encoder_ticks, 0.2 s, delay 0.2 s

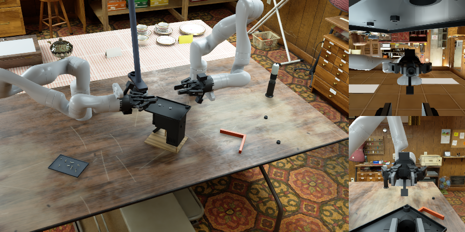R joints -56 77 -80 118 -19 31 107, 429 -106 279, 0 99 -12, 100 0 0, 18. L joints -14 43 -14 123 -84 82 164, 420 46 295, 0 -100 0, 100 0 0, 34. Camera 1738 -632 1211, -73 36 -58, 41 91 5
1405,2922,1134,3395,1833,2400,3268,18,1889,2537,1892,3447,1096,2980,3918,34

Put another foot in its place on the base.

1492,3017,1083,3433,1812,2261,3305,0,1889,2537,1892,3448,1096,2980,3918,34
